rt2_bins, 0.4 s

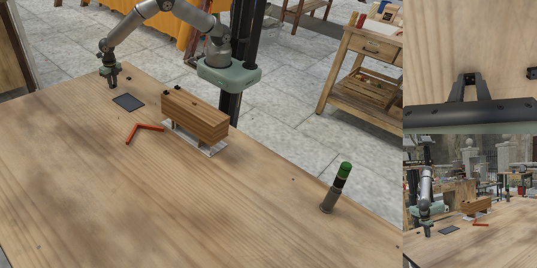R 574 -270 772, 0 0 -100, -99 -15 0, 19. Base. Camera 1247 1006 1620, -57 -51 -65, -70 71 6

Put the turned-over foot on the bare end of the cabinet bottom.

0 128 131 144 128 128 133 218 128 128 128
